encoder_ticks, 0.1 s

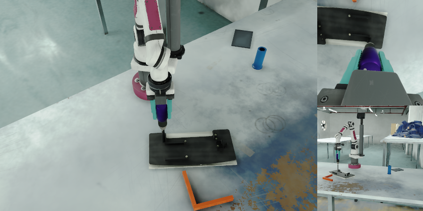R joints -23 10 121 -16 57 -5, 292 119 178, 1 0 -100, 23 -97 1, 37. Camera 812 264 857, -63 -18 -76, -21 98 -6
1789,2158,3422,1862,2699,1989,37

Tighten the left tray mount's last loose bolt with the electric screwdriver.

1789,2161,3426,1865,2691,1990,0
